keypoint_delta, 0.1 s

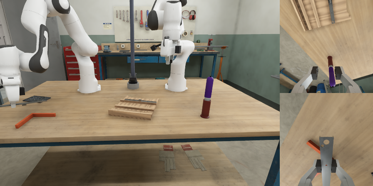R -636 323 752, -6 99 -12, -67 5 74, 18. L 157 131 876, 0 100 0, 47 0 89, 35. Camera 1186, 0 33 94, 100 0 0

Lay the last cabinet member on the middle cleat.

R549485522483498502508498476 L500500500500500500500500500
